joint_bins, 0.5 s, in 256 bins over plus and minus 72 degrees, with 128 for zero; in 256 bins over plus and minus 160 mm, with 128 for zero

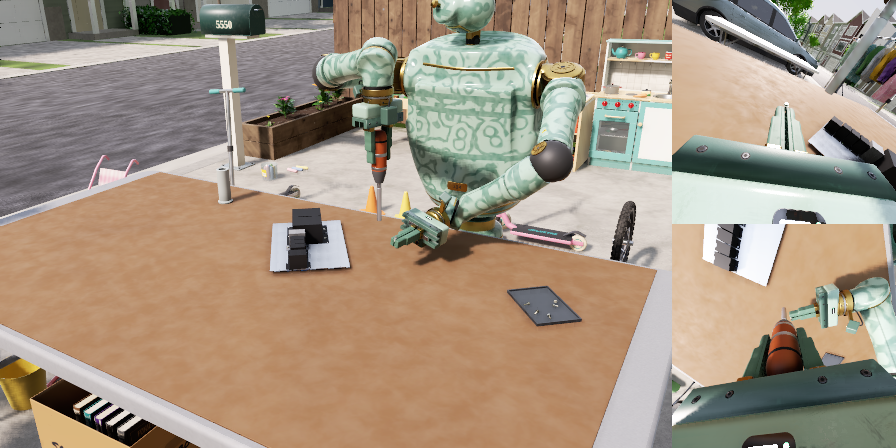R joints 109 9 -82 69 139 -126 33, 559 -28 285, 0 1 -100, -96 30 0, 35. L joints 81 15 -126 101 2 -103 -12, 550 17 82, 96 -25 -7, -23 -95 21, 2. Torso joints 267. Base. Camera 1736 634 662, -77 -51 -37, -54 84 -3

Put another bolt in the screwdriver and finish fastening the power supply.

125 123 129 125 123 131 124 0 129 121 123 123 131 121 118 0 127 128 128 128
